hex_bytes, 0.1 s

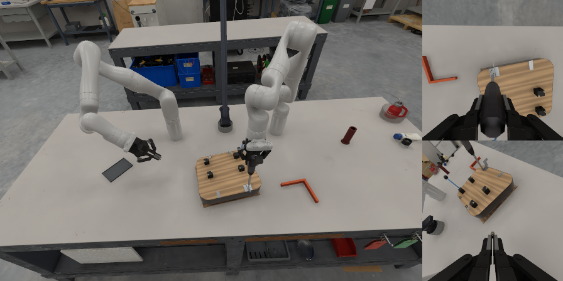R -299 732 639, 70 72 2, -43 44 -79, 2. L 142 676 548, 0 100 -2, -100 0 -3, 30. Camera 929, -3 71 71, 100 5 0

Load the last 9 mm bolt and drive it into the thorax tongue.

82B7FB83D82884969BFFF805801805800800800C52
